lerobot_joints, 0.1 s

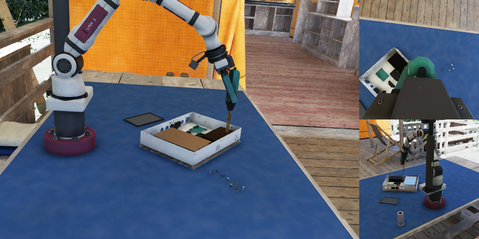R joints 4 28 89 -7 42 -18, 539 -33 219, 44 -1 -90, 1 -100 1, 34. Camera 283 -1167 557, 7 93 -35, 100 -5 8
{"j1.pos": 4.5, "j2.pos": 28.5, "j3.pos": 89.0, "j4.pos": -7.4, "j5.pos": 41.8, "j6.pos": -18.1, "grip.pos": 43}

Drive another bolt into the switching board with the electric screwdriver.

{"j1.pos": -1.0, "j2.pos": 27.8, "j3.pos": 89.5, "j4.pos": -6.8, "j5.pos": 42.1, "j6.pos": -19.6, "grip.pos": 1}
